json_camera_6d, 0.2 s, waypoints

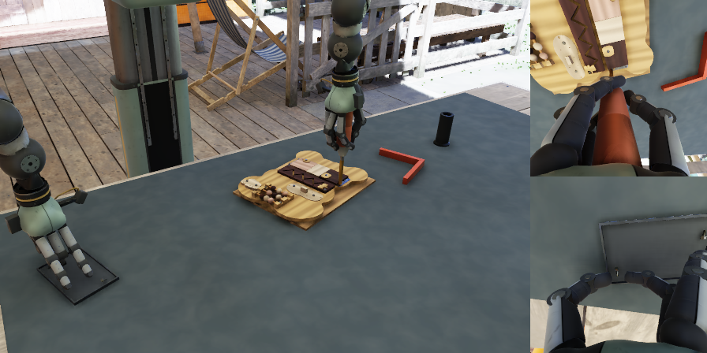R -429 171 963, 2 87 48, 75 31 -59, 16, tips 0 -18 129, 23 99 132, 0 16 130, -23 103 129. L 196 -88 1157, 9 85 51, 85 -34 41, 27, tips 0 15 144, 23 0 146, 0 -30 147, -23 -1 146. Base. Camera 644, 0 -87 -50
{"right": {"position": [-0.429, 0.171, 0.963], "rotation": [0.660, -0.375, 0.651, 0.751, 0.306, -0.585], "gripper": 0.016, "thumb": [0.000, -0.018, 0.129], "index": [0.023, 0.099, 0.132], "middle": [0.000, 0.016, 0.130], "ring": [-0.023, 0.103, 0.129]}, "left": {"position": [0.196, -0.088, 1.157], "rotation": [-0.520, -0.398, 0.756, 0.849, -0.338, 0.406], "gripper": 0.027, "thumb": [0.000, 0.015, 0.144], "index": [0.023, 0.000, 0.146], "middle": [0.000, -0.030, 0.147], "ring": [-0.023, -0.001, 0.146]}, "base": [0.000, 0.000, 0.000]}

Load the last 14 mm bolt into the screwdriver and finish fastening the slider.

{"right": {"position": [-0.429, 0.171, 0.963], "rotation": [0.660, -0.375, 0.651, 0.751, 0.306, -0.585], "gripper": 0.016, "thumb": [0.000, -0.018, 0.128], "index": [0.023, 0.102, 0.129], "middle": [0.000, 0.015, 0.130], "ring": [-0.023, 0.102, 0.129]}, "left": {"position": [0.196, -0.089, 1.156], "rotation": [-0.520, -0.401, 0.754, 0.850, -0.329, 0.411], "gripper": 0.012, "thumb": [0.000, -0.002, 0.136], "index": [0.023, 0.000, 0.146], "middle": [0.000, -0.002, 0.137], "ring": [-0.023, 0.000, 0.146]}, "base": [0.000, 0.000, 0.000]}
